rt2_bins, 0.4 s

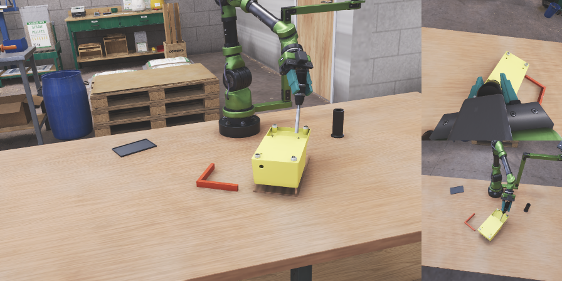R 378 102 254, 73 -8 -68, 13 -96 26, 37. Camera 1510 -410 604, -91 17 -38, 21 97 -7

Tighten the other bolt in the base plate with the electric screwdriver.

0 132 77 143 158 169 112 254
